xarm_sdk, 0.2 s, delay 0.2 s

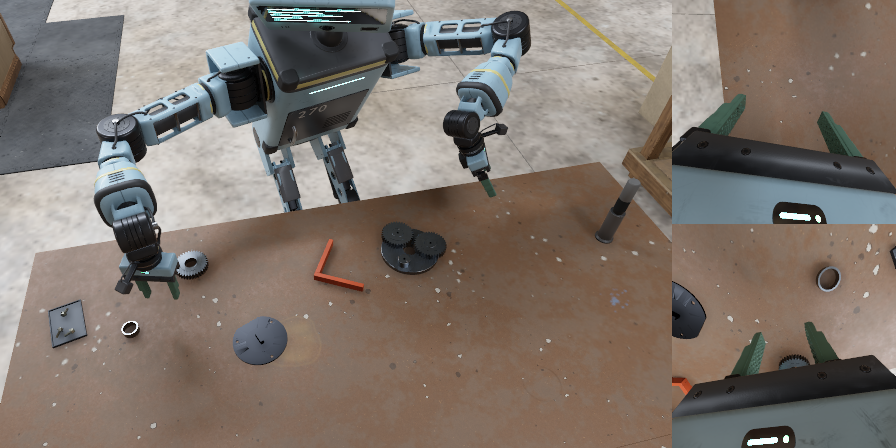R 466 -616 108, 0 0 -100, -51 -86 0, 57. L 519 294 115, 28 43 -86, 85 -53 1, 101. Base. Camera 1276 -578 1078, -61 31 -73, 47 88 -1
right.set_servo_cartesian([466.0, -615.6, 107.8, -179.9, 0.3, -30.9])
right.set_gripper_position(437)
left.set_servo_cartesian([519.3, 293.7, 115.1, 179.2, -30.4, 58.6])
left.set_gripper_position(783)
base.move(0.0, 0.0, 0.0)

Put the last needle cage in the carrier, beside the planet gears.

right.set_servo_cartesian([460.2, -693.6, 67.7, -179.8, 0.0, -41.8])
left.set_servo_cartesian([519.8, 293.7, 115.1, 179.4, -30.3, 58.5])
